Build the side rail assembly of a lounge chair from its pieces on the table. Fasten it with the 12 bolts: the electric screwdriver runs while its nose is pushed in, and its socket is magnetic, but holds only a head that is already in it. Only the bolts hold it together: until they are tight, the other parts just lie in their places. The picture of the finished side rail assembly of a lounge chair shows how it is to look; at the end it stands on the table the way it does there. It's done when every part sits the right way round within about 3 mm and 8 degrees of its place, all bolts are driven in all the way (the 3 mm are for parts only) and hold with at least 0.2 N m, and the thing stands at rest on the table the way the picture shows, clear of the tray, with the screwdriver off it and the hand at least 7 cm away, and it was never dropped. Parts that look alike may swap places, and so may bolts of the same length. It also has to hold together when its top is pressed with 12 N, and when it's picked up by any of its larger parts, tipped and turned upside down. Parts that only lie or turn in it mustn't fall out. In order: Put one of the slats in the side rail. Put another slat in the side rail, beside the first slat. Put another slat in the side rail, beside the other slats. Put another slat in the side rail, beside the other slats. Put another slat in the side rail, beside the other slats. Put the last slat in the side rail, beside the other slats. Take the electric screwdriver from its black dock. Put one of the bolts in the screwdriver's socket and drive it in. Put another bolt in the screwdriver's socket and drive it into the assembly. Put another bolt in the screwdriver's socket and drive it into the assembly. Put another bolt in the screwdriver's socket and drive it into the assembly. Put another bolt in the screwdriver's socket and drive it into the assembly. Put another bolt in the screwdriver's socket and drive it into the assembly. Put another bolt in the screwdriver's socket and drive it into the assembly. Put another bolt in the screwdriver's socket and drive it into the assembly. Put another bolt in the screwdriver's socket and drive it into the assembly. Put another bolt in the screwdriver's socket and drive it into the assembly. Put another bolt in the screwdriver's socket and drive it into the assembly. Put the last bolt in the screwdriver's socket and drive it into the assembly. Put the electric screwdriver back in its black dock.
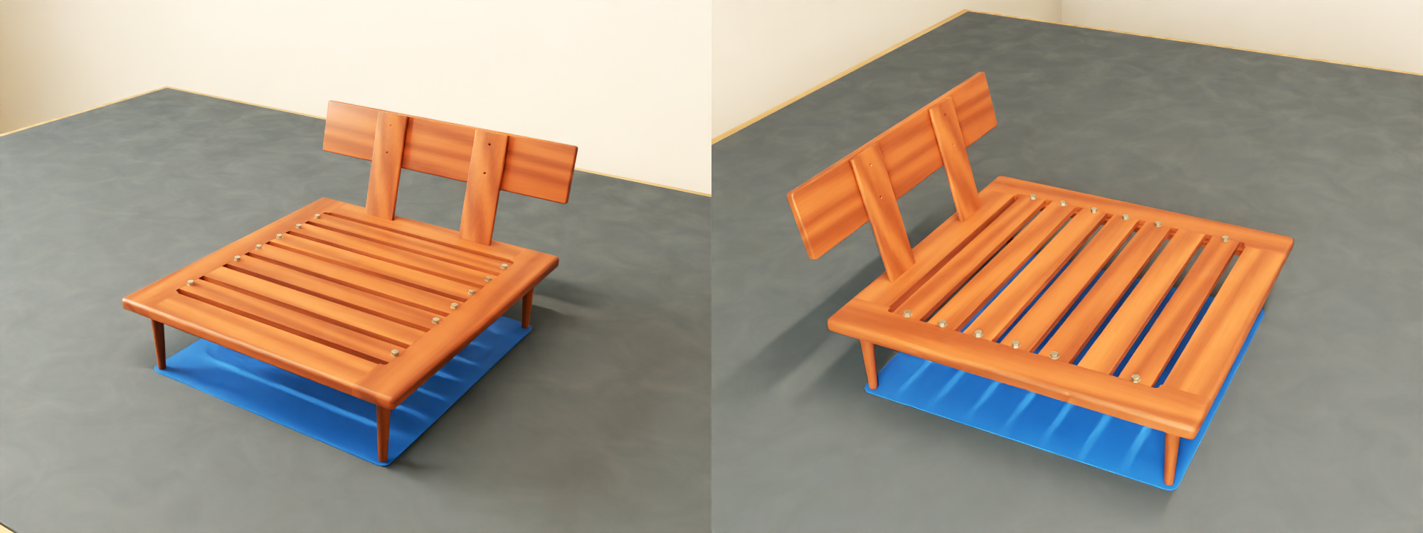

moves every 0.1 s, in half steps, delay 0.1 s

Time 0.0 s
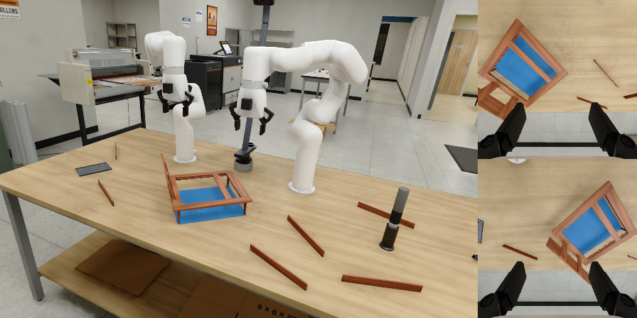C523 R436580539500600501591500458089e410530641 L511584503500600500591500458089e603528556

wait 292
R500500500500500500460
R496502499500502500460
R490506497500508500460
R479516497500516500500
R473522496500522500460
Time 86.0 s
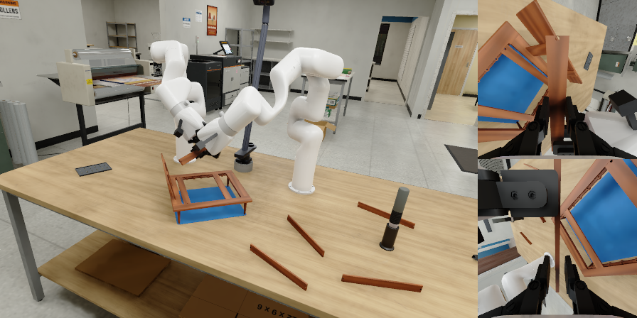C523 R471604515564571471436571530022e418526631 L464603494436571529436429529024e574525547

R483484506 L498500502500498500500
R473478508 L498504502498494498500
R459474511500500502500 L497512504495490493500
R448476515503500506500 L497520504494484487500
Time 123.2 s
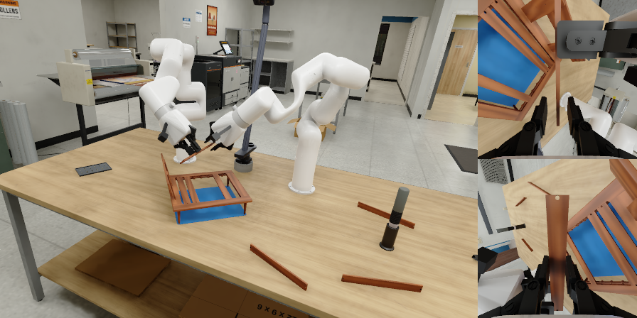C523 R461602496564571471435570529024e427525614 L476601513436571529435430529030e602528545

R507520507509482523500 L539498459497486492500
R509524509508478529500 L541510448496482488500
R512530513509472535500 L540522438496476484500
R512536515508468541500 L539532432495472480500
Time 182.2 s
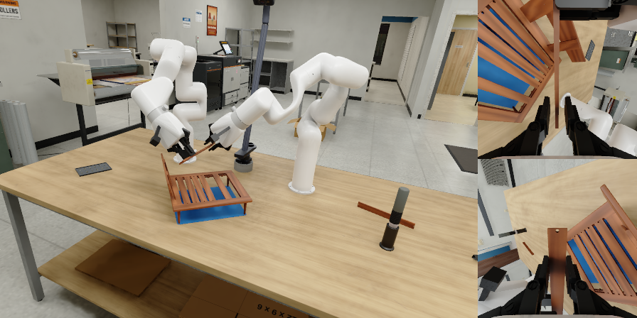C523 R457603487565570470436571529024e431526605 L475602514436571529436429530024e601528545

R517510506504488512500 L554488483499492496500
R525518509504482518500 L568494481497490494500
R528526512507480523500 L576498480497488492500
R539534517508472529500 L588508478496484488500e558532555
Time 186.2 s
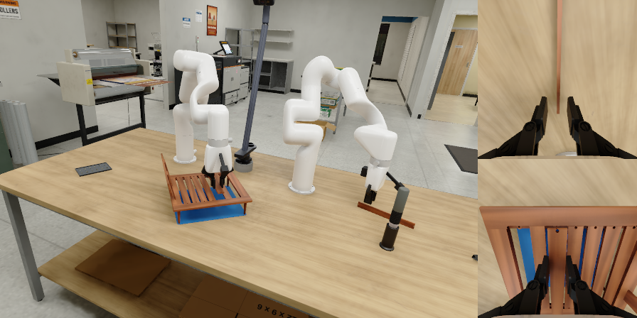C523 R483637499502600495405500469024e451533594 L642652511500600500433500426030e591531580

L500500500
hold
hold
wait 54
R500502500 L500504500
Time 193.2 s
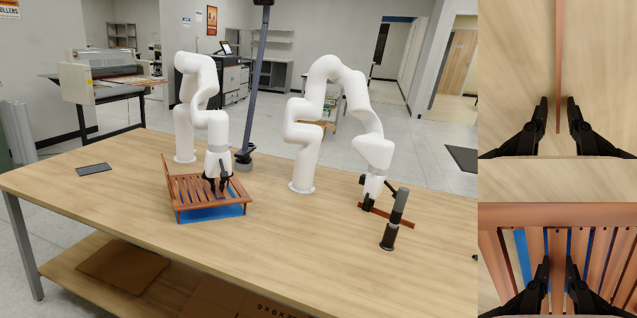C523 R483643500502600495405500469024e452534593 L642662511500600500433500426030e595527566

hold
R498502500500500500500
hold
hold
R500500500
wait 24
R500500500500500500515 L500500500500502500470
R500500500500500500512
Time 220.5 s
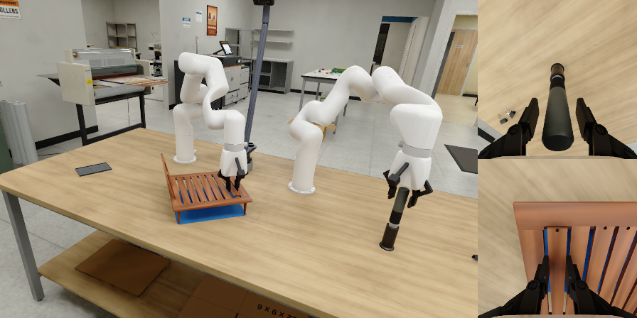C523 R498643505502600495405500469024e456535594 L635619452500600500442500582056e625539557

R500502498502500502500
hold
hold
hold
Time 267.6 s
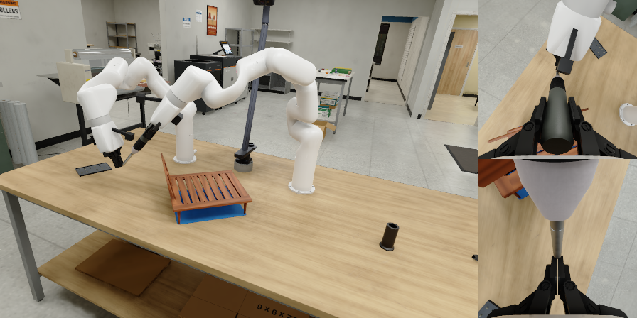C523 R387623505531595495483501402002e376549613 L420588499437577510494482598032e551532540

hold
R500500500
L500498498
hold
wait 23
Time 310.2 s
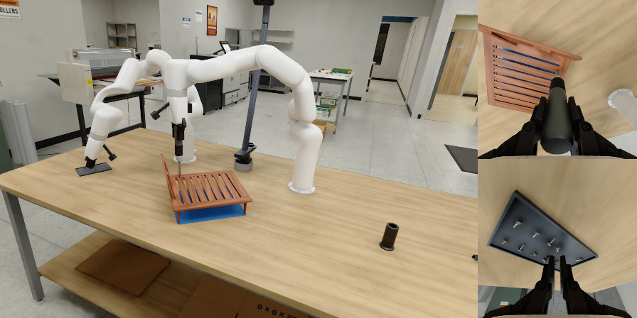C523 R323658572463593505488500401008e391537635 L440600528500600500442500582032e546533546

R498512498500498500500 L500502500
R500510500 L500502500
R499506504
R500504498 L500502498
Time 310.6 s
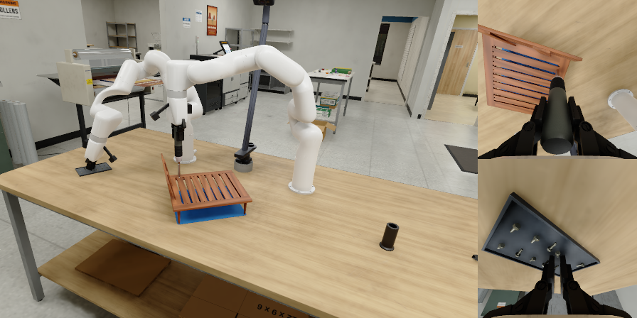C523 R323660572463593504490500401008e389538635 L440600528500600500442500582032e545533546

R500504500 L499502496
L501502496
L506502499
L504502501
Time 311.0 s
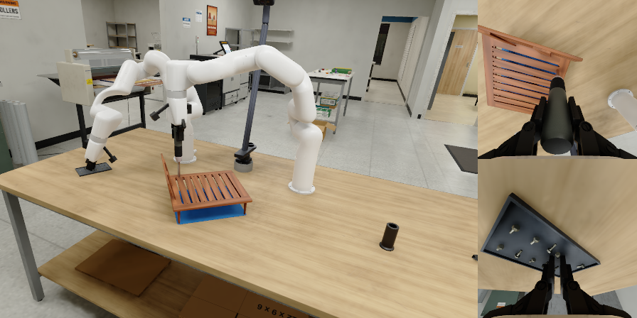C523 R323661572463593504490500401008e389539635 L440600528500600500443500582032e545534546

L501502504
L499502506
L497502504
hold
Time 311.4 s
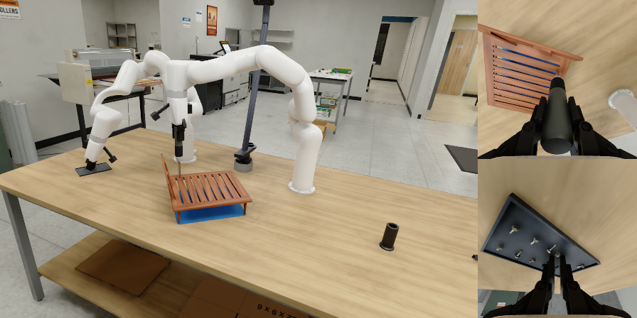C523 R323661572463593504490500401008e389539635 L440600528500600499442500582032e546533546

L496500499
L498500498
L499500496
L504500497
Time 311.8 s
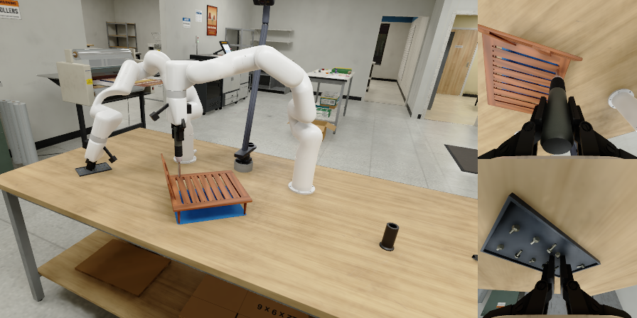C523 R323661572463593504490500401008e389539635 L440600528501600500443501582032e545534546

L504500497
L504500499
L502500502
L500502502
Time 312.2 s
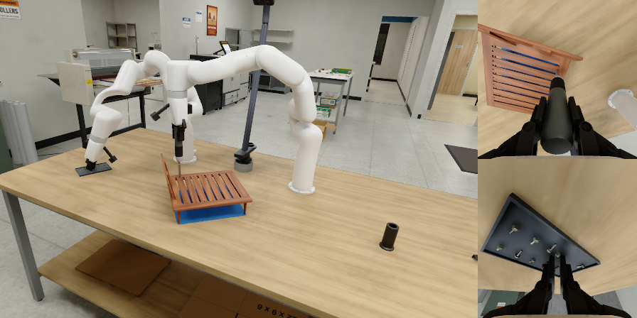C523 R323661572463593504490500401008e389539635 L441600528499600500443500582032e546533546

L496504501
hold
hold
hold
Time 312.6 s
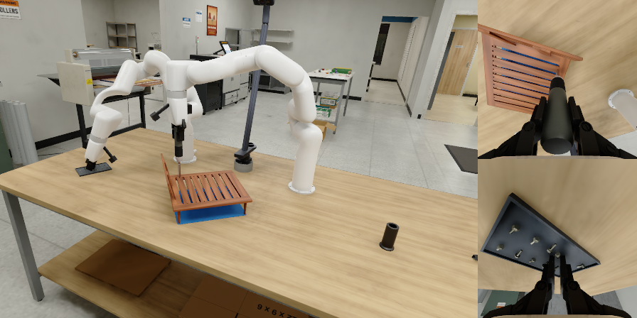C523 R323661572463593504490500401008e389539635 L440601528500600500442500582032e545534546

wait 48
R500502500500500500492
L500504500
L502506500
L502508500
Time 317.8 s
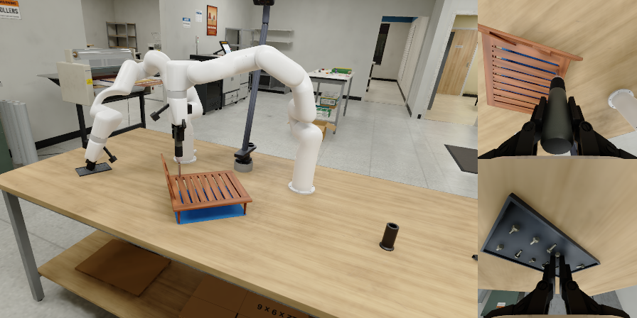C523 R323661572463593504490500401002e389539635 L440601528500600500442500582032e545534546

R500498502 L502508500
L502510500
R500502500 L502512500
R500504498 L500512500
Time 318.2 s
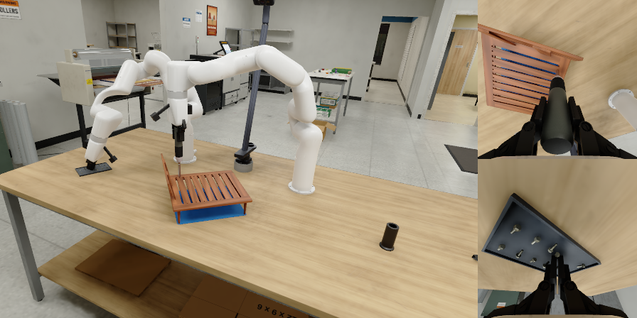C523 R323661572463593504490500401002e389538635 L441601528499600500443500582032e546533546

L500512500
R500502500
R500500500
R500496500
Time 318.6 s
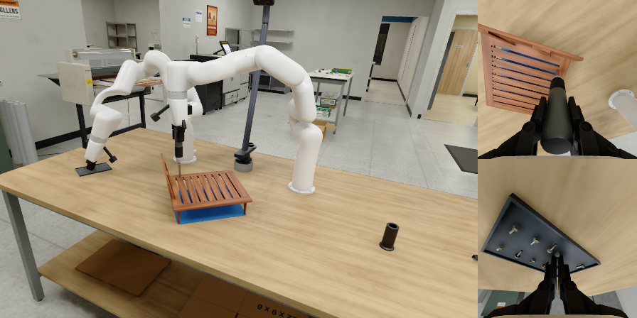C523 R323661572463593504490500401002e389539635 L440601528500600500442500582032e546533546

R500490500 L502512502
R498482500
R498474498 L500510500
R501470494500500498500
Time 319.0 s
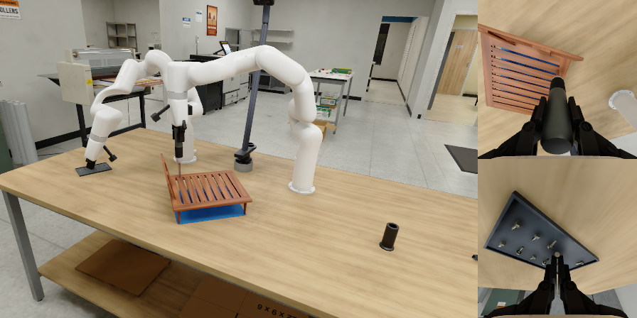C523 R323659572463593504490500401002e390537635 L441601528499600499442500582032e546533546

R510468487499500494500
R521466477499500490500
R530466466498502486500e523486491
R540468454500502482500 L502510500
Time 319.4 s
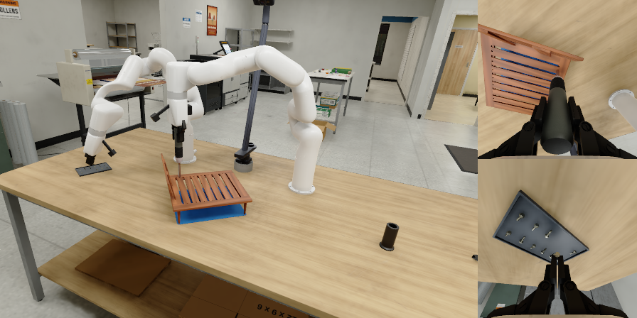C523 R325652569467594503490500401002e395534635 L440602528500600500442500582032e546533546

R548472439499502476500
R556480432498502472500
R561484425496502470500 L502510500
R570484418496502468500
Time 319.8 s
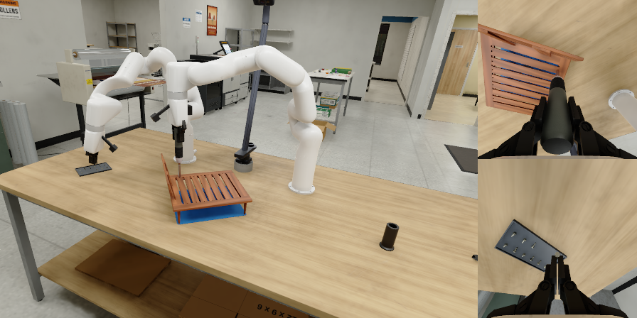C523 R335646557482598502488500401002e395535634 L441602528500600500442500582032e546533546

R570484418497502466500
R571482414496502466500 L502510500
R569482414496504468500
R566482417496504468500
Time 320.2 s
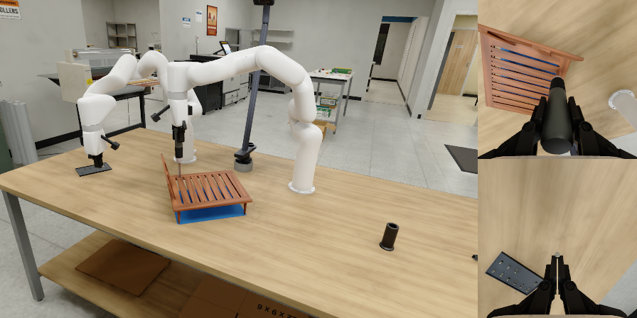C523 R351642539507600499487500401002e385541631 L441602528499600500442500582032e546533546

R564482421496502468500 L500510500
R563482425496502468500e464534460
R564480423494502469500
R559480430494502473500 L502510500
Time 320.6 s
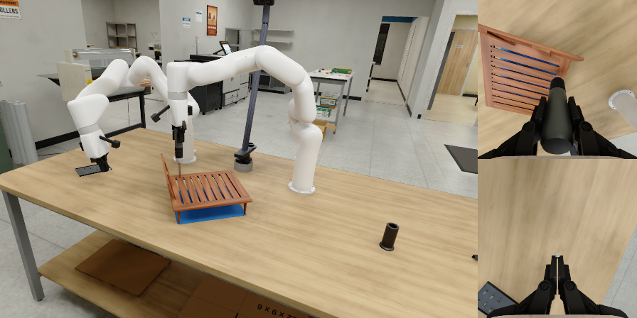C523 R365638522530595496485501401002e376548623 L441602528500600500442500582032e546533546

R553484443497502476500 L502510502
R546482453498502482500
R538480465496502488500 L500510502
R525478476497502492500
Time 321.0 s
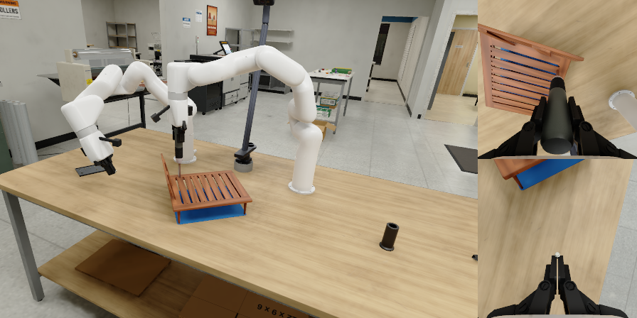C523 R378634509546588493484501401002e371555615 L441602528499600499442500582032e546533546

R518482485
R509488493500500498500 L502510500
R506492497
R504496499
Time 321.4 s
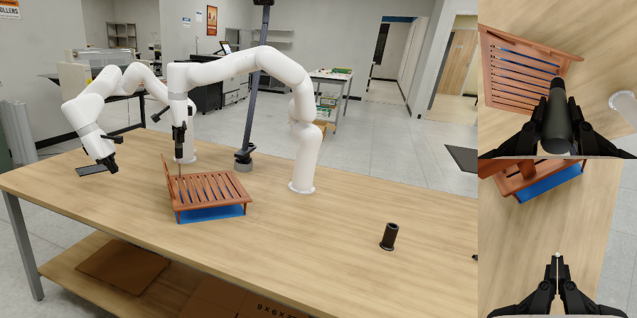C523 R382630505550586492483500401002e370555613 L441602528499600500442500581032e546533546

R502498500
L500512500
hold
hold
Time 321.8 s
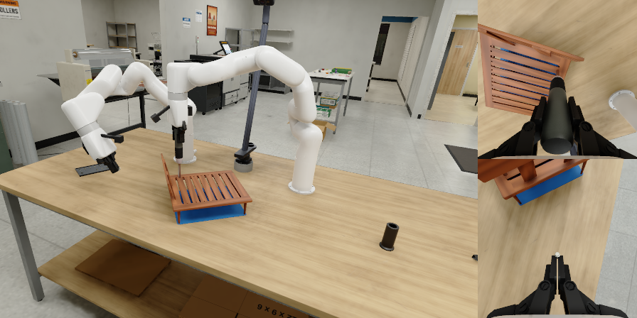C523 R382629505550586492483500401002e371555613 L441602528499600500442500582032e546533546

L502510502
hold
hold
hold
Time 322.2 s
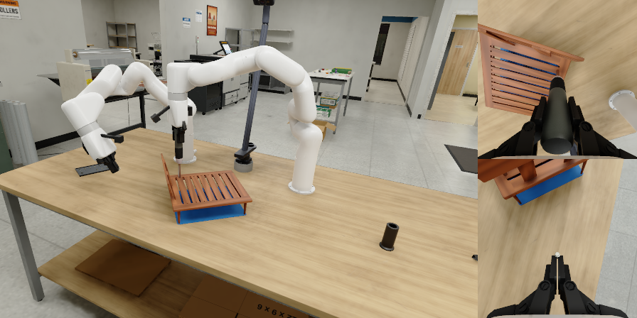C523 R382629505550586492483500401002e371555613 L441602528499600499442500582032e546533546

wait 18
L502510500
L502506500
L500500500
L500494500
L500484500
L502468498500498500500
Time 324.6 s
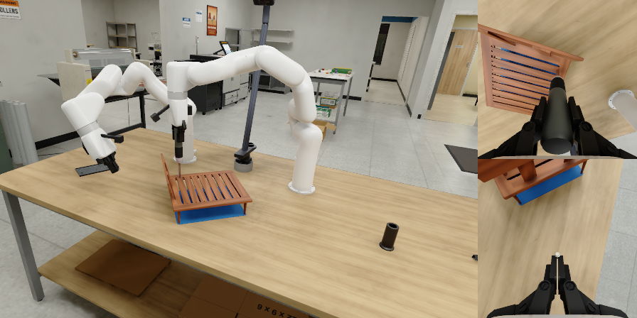C523 R382629505550586492483501401002e371555613 L440602528500600500442500582032e546533546

L503446494502496502500
L503432490505492505500
L504430485509488509500
L504422481512486513500
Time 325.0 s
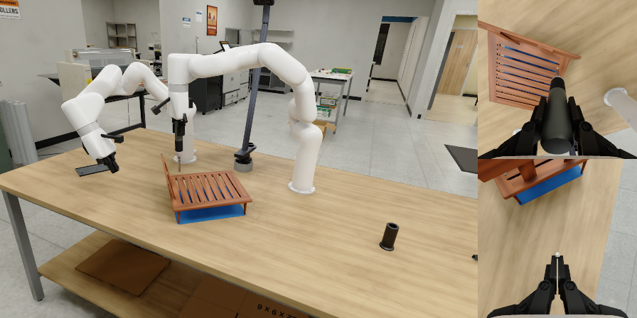C523 R382629505550586492483500401002e371555613 L441593527498600502440497580032e547533546

L507412475512482517500
L508420473515478518500
L502432467515476520500
L493456463515476520500
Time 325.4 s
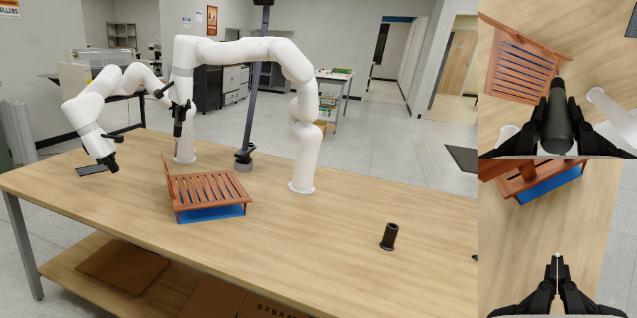C523 R382629505550586492483500401002e371555613 L443576522485598510431483570032e553530545

L486478457515476522500
L478494453513474524500
L467512452511474525500
L462528455511474525500
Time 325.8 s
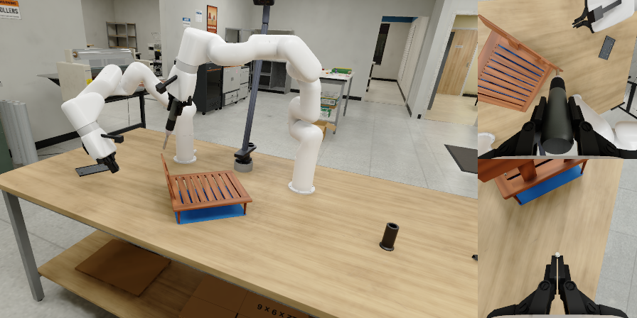C523 R382629505550586492483500401002e371555613 L440570513467593516424464553032e557529544

L459534453510474527500
L458536457507476525500
L459536465505480522500
L462536471502484518500
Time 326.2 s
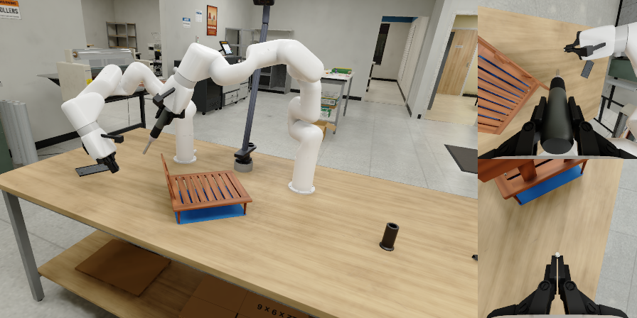C523 R382629505550586492483500401002e371555613 L431577503448584514423447536032e558529543

L467534478502488514500
L470530486501492510500
L477526493501496506500
L482518500
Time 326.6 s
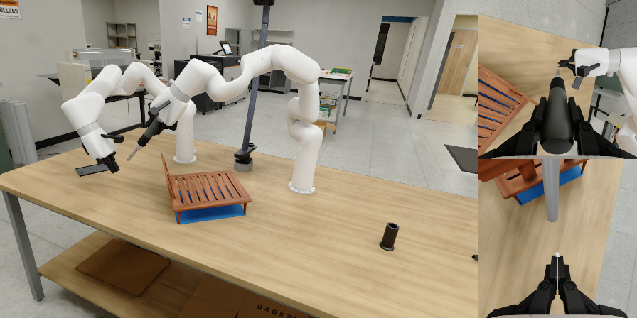C523 R382629505550586492483501401002e371555613 L424584498439578511426438527032e554530541

L488508502
L492504503
hold
hold
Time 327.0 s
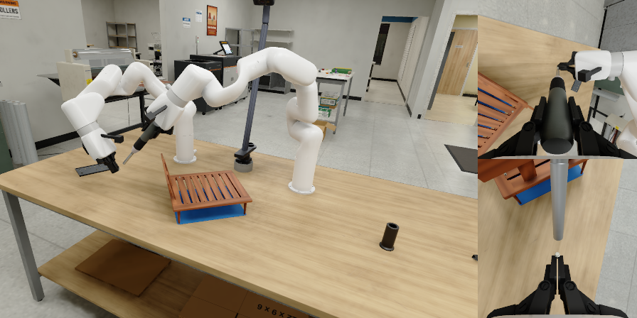C523 R382629505550586492483501401002e371555613 L421587498438578510427438526032e551532540

hold
hold
L500498500500498502500
hold
hold
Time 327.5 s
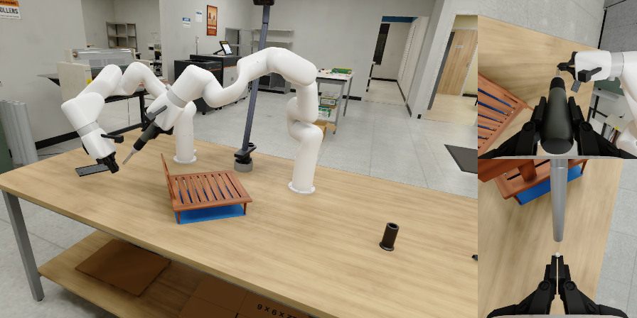C523 R382629505550586492483500401002e371555613 L421588498437577510427437526032e551532540

hold
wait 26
R500498500
R504494499
R506490499
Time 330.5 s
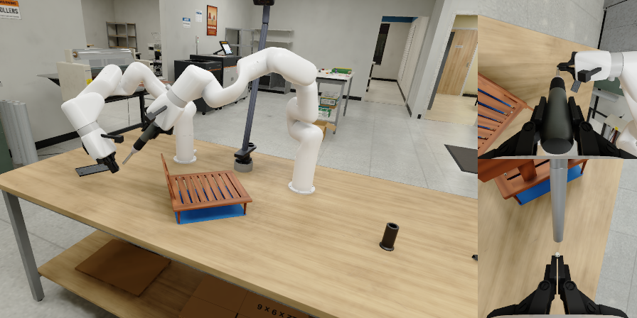C523 R382629505550586492483501401002e371555613 L420588498437577510427437526032e552531540

R510486497
R510484497
R510484497
R510486499
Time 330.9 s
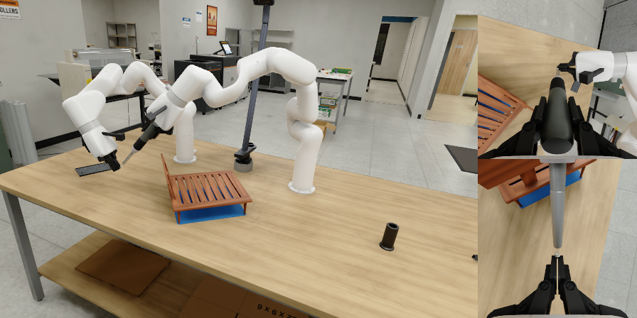C523 R384626504550586492483501401002e371554613 L420588498437577510427437526032e552531540

R508490499
R506492499
R502494500
R502496500
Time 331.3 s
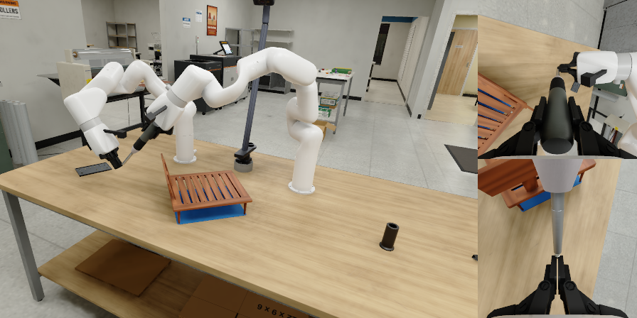C523 R386624504550586492483500401002e372553613 L420588498437577510427437526032e552531540

R502496498
R504496497
R506498499e506494497
R508500499 L500500500
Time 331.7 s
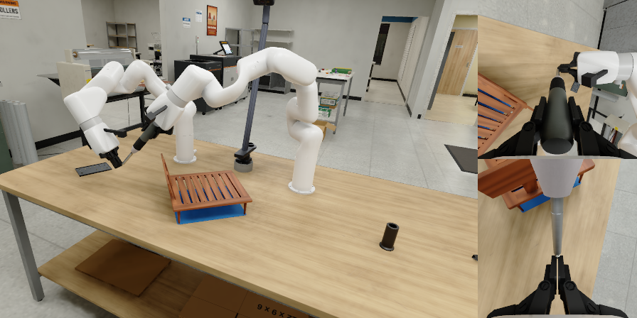C523 R386623504550586492483501401002e372553613 L421587498437577510427437526032e552531540

R508502499
R506502499
R504498499501500506500
R502496500502500514500 L498498500498502502500
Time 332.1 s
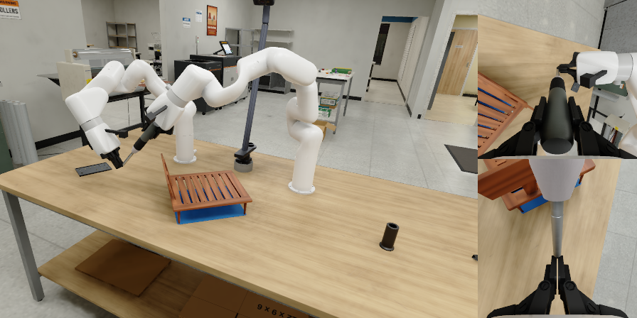C523 R387624504550587492483501401002e373552613 L421587498438578510426438526032e552531540

R502494498502500518500 L498498500490512503500
R502496500504498514500 L498498502480524505500
R500496500502498512500 L496498503477530507500
R498498500501500510500 L496500503477530507500
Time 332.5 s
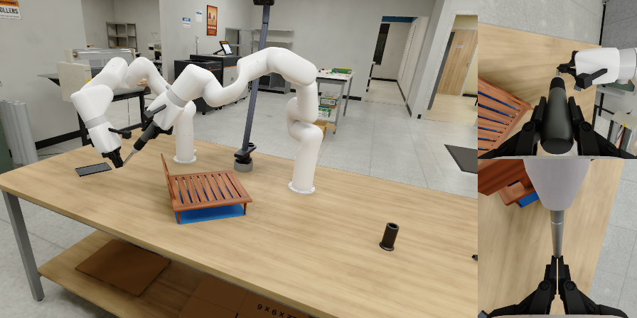C523 R387623504540591494483501401002e377548612 L421587498438578510430439537032e551532540

R500498500 L498498502477530507500
L498498502476528505500
L498498500476528505500
L500498498476530505500
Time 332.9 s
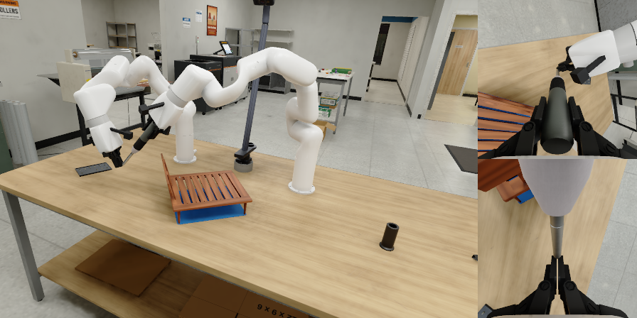C523 R387623504536593494483501401002e378546612 L420587498438578509443446562032e552532539

L500498498477530507500
L500498500477530507500
L498496502476528505500
L498496502476528505500e499500506
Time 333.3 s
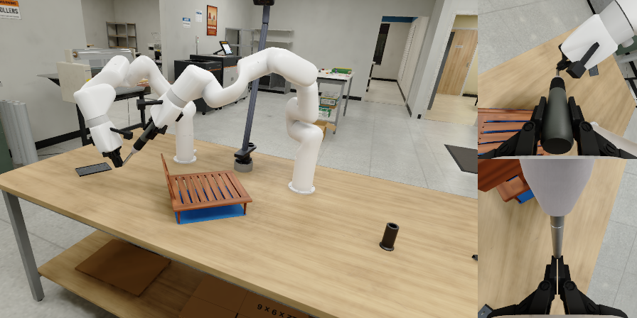C523 R387623504536593494483500401002e378546612 L420587498437577510461458582032e552532539

R500498500501500506500 L498496500476528505500
R498496500501500510500 L500498500477530507500
R500496500501500508500 L500496500476528505500
L498498502478526505500
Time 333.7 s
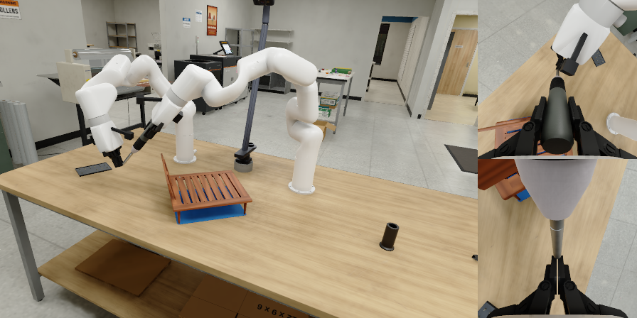C523 R387622504532595495483500401002e380545612 L420587498437577509481473594032e552531539

L498498502486516504500
R500500500
L500498500
hold
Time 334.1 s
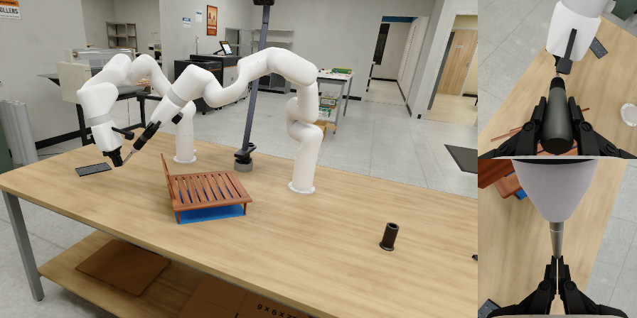C523 R387622504531595495483500401002e380545612 L420587498437577509494483598032e552531539

hold
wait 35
R500502500500500500514
R500502500500500500503
hold
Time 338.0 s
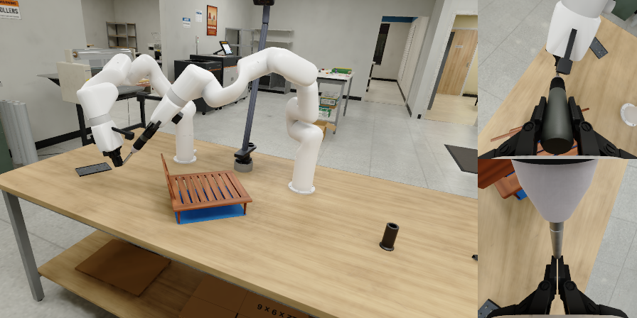C523 R387622504531595495483500401002e380545612 L420587498437577509494483598032e552531539

hold
hold
hold
R498500500 L502496498
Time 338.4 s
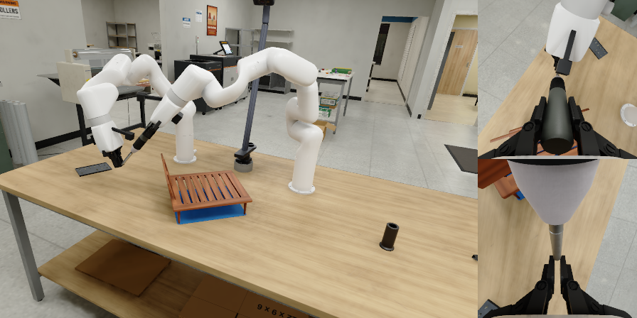C523 R387622504531595495483500401008e380545612 L420587499437577509494483598032e552531539

R494504501 L506492497
R490510503 L510488497500500500500
R484516514501504504500 L519482493499498496500
R477520525501506506500 L529478492499496494500
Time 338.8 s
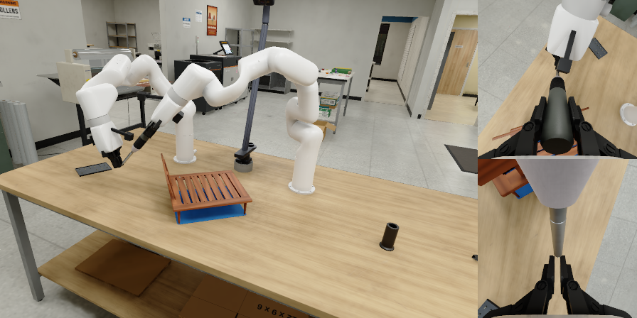C523 R386623504531595495483500401008e380545612 L421586498437577509494483598032e553531540

R465522537501508510500 L544468484499492490500
R456524550504512514500 L558464478498490486500
R450524567504516518500e536468542 L571458472498486482500
R450524579505518520500 L577454474499484480500
